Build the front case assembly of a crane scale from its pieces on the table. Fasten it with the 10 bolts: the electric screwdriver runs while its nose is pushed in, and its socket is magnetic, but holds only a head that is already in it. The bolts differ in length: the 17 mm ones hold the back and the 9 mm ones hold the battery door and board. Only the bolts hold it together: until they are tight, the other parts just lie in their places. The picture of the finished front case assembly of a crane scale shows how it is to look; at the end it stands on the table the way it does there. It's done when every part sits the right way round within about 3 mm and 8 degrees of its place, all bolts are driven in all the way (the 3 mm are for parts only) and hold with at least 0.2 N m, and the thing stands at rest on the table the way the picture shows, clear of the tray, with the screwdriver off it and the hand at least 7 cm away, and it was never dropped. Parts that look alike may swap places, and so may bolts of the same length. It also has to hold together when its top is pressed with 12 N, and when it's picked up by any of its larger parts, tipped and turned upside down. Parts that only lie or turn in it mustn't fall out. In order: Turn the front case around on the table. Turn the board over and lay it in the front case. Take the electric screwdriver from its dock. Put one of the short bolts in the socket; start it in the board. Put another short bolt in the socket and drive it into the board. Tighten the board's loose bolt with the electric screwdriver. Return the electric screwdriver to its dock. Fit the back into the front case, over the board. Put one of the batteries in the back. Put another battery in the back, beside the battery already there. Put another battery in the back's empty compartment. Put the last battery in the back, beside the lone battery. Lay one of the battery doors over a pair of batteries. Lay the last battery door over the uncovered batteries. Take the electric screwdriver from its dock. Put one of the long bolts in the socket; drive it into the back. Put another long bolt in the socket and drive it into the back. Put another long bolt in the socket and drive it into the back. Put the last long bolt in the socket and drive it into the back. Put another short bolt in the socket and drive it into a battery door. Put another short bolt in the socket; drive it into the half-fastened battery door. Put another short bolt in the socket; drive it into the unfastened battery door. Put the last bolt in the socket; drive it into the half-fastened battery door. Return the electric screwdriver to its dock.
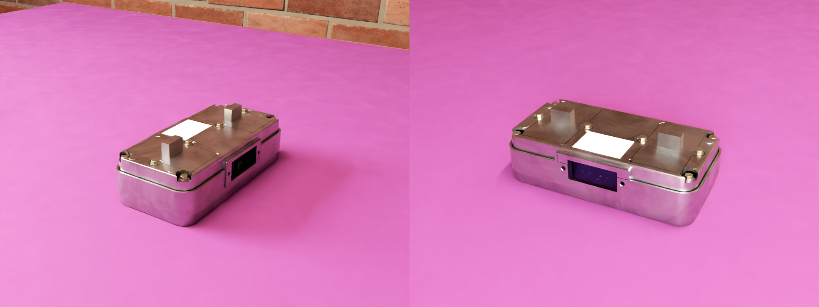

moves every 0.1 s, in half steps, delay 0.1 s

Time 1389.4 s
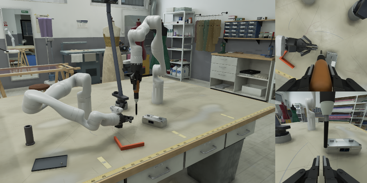C516 R486638577556527578581501441008e367587507 L495589585498600499541502591036e525487656

R513496497496500503500 L577498499500440500500
R527492496493500505500 L577496499500440500500
R543486495489500508500 L578496498501440498500
R560484493486500509500 L576500497503442499500
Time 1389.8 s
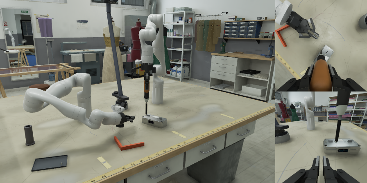C516 R489637577555532577581501441008e374580504 L514589584498600498491502600036e529484660

R574480491483500511500 L572500497500444500500
R581480495481500515500e614396489 L557506498500454500500
R585486506481500515500 L532514499500474500500
R578496518482502513500 L513522500501490498500
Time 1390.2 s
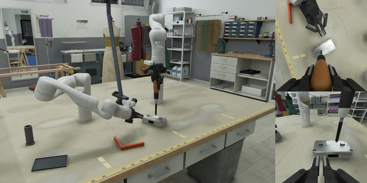C516 R506633575551546572581501442008e398561502 L528590584499600498456502590036e531484659

R566506525483502511500
R548510525486502509500
R528516519
R514518512497500501500
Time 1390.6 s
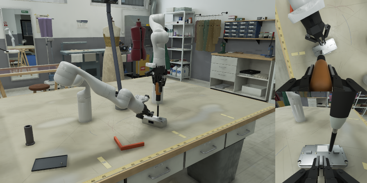C516 R518634580547557567581502441008e414550504 L529592584500600498454502589036e531484658

hold
hold
hold
hold
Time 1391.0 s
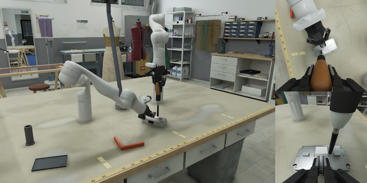C516 R520636581547558567581501442008e417551504 L529592584500600498454502589036e531484659

hold
hold
hold
hold
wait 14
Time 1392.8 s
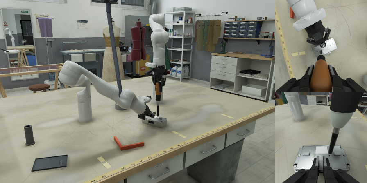C516 R519636581547558567581501441008e417551504 L529592584500600498454502589036e531484659

hold
hold
hold
hold
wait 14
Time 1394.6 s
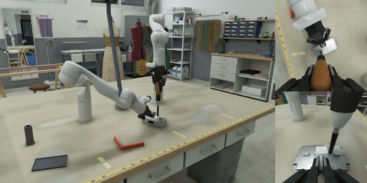C516 R519636581547558567581501441008e417551504 L529592584500600498454502589036e531484659

hold
L498498499
L498500499
L497504501
L499506502
hold
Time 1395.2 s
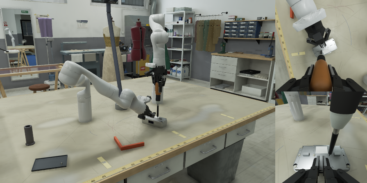C516 R519636581547558567581501441008e417551504 L529593584500600498454502589036e531485658

hold
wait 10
L498498499
hold
L497498496501500498500
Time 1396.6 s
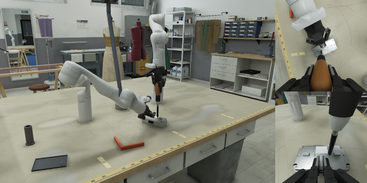C516 R519636581547558567581501441008e417551504 L528593584500600498454502589036e531485658

L498500499
L498504499
L502506501
L500504500
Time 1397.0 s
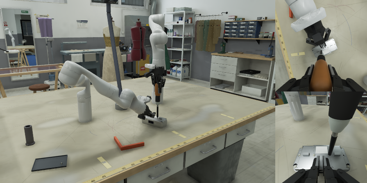C516 R519636581547558567581501441008e417551504 L528594583501600499454501589036e530485657

hold
L500498500
hold
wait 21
R502504501
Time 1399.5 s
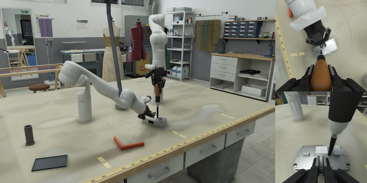C516 R519636581547558567581501441008e417551504 L528595583500600498454502589036e530485657

R503506499 L500500500
R502508501 L500502500
R500508500 L500502500
R500508500 L500502500
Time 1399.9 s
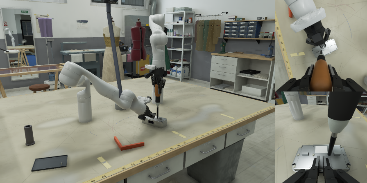C516 R520638581547558567581501442008e418552504 L528595583500600498454502589036e530485657

R500508500 L500502500
R500512500 L500504500
R500514500 L500508500
L500514500
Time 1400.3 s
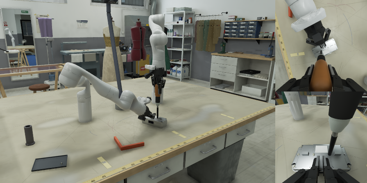C516 R520638581547557567581501442008e417553504 L528596583500600499454501589036e530485657

R500516500 L500518500
L500516500
L500514500
hold
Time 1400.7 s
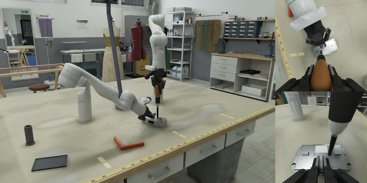C516 R520638581548557567581501442008e417553504 L528596583501600499454501589036e530486656

hold
hold
hold
hold
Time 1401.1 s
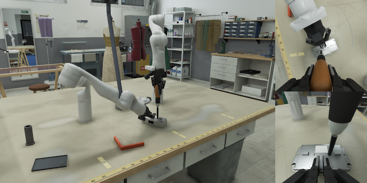C516 R520638581548557567581501442008e417554504 L528597583501600499454501589036e530486656

hold
L499514502
hold
hold
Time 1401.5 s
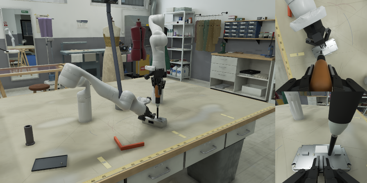C516 R520638581548557567581501442008e417554504 L528597583501600499454501589036e530486656

hold
hold
hold
hold
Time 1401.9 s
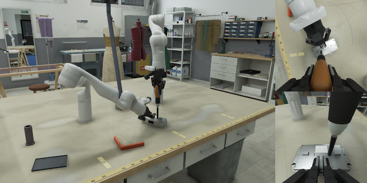C516 R520638581548557567581501442008e417554504 L528597583501600499454501589036e530486656

hold
L500514500
hold
hold
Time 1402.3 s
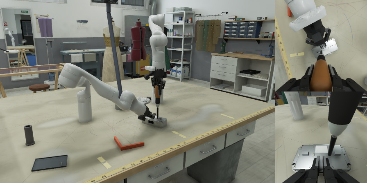C516 R520638581548557567581501442008e417554504 L528597583501600499454501589036e530486656

hold
hold
hold
hold
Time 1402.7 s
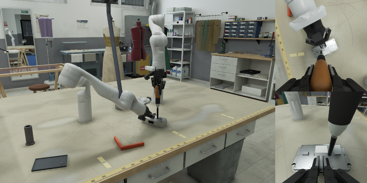C516 R520638581548557567581501442008e417554504 L528597583501600499454501589036e530486656

hold
hold
hold
L501514503
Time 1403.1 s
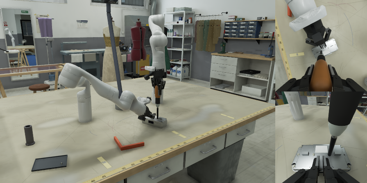C516 R520638581548557567581501442008e417554504 L528597583500600499453501588036e530486656

hold
hold
L500516500
hold
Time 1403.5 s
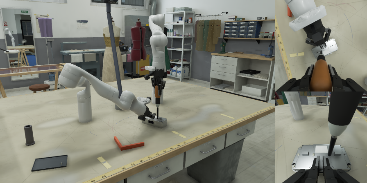C516 R520638581548557567581501442008e417554504 L528597583500600499454501589036e530486656

hold
hold
hold
hold
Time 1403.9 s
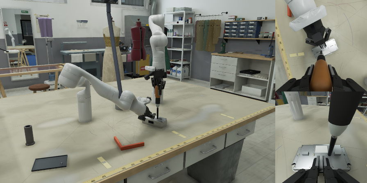C516 R520638581548557567581501442008e417554504 L528597583500600499454501589036e530486656

hold
hold
hold
Re492538489
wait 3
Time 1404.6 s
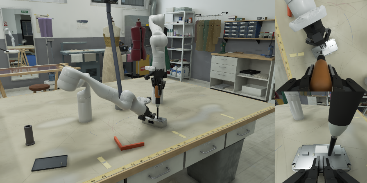C516 R520638581547557567581501442008e415558502 L528597583500600499454501589036e530486656

hold
hold
hold
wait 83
L499510502
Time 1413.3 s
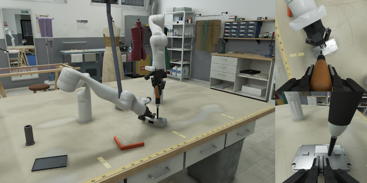C516 R520638581548557567581501442008e415558502 L528597583500600499454501589036e530486656

L500500500
L500490500
L500482500
L500466500
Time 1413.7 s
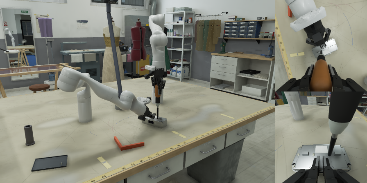C516 R520638581548557567581501442008e415558502 L528596583500600499454501589036e530486656

L499446497
R500510500 L501446498
R500500500 L500456500
R497490494 L500468500
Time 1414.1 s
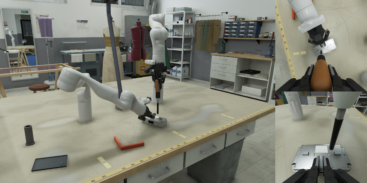C516 R520638581547557567581501442008e415558502 L528585583500600498454502589036e531484660

R488480485
R478470468 L500496500
R467464456497498501500
R455462439490496506500
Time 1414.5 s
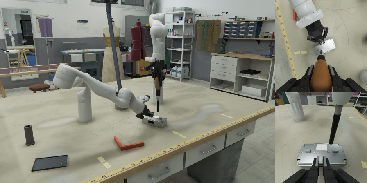C516 R515632575547558566581501442008e408553503 L528584583500600498454502589036e531484660

R442466429478492516500
R433480425465486525500
R428496427455482531500
R425508427447480533500
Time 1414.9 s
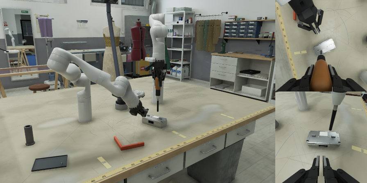C516 R501627560531579553586501449008e405529513 L528584583500600499454501589036e531484660

R426510426443478531500
R425508423445478528500
R424508420451478524500
R423508422459476519500
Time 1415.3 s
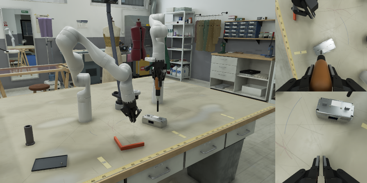C516 R487629546510596526592501460008e411512525 L528584583500600499454501589036e531484660

R423508422466476514500
R423508422473476509500e471478521
R423508422478478507500
R424510425484478505500
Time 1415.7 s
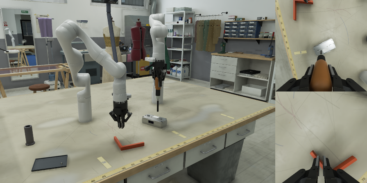C516 R469630527499600502598502479008e406503533 L528584583500600498454502589036e531484660

R426510426487478503500
R424510425493478501500
R426510426496478500500e426522486
R426510426497478501500
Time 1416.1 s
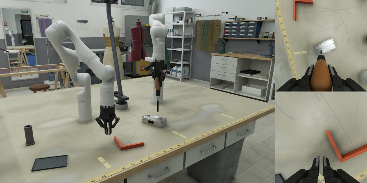C516 R455632513498600496600502493008e397504533 L528584583500600498454502589036e531484660

R426510426499478502500
R424508425500478500500
R424508425500478500500
R426508426500478500500
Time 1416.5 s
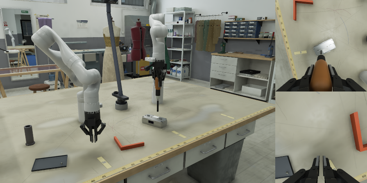C516 R437634495499600496599501512008e377513530 L528584583500600498454502589036e531484660

R428508427499478502500
R426510426499478502500
R428510427500478500500e447546489
R429510429500480500500
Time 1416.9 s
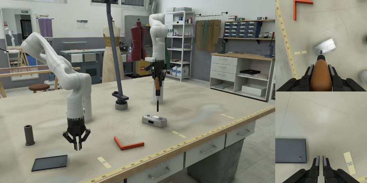C516 R422636479500600496596501529008e365522527 L528584583500600498454502589036e531484660

R438510437497482501500
R452512453497486501500
R468516470499490502500
R484514483
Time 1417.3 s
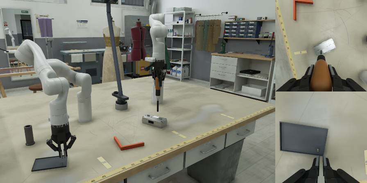C516 R411639469500600495592501539008e359529526 L528584583500600498454502589036e531484660

hold
hold
R502500501
hold
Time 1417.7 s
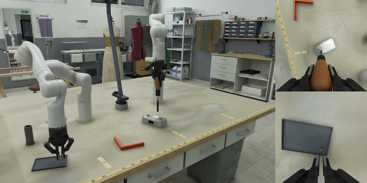C516 R410640468500600495592502540008e359530525 L528584583500600498454502589036e531484660

hold
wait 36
R497506505500500500505
R493514514503502499500
R489520521504504500500
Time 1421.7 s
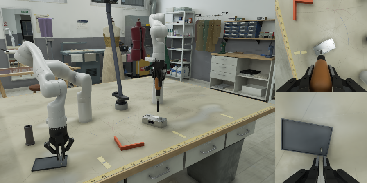C516 R410640469500600495592502540013e359530525 L528584583500600498454502589036e531484660

R489520526505504503500
R493520521
R497520510
R499516502
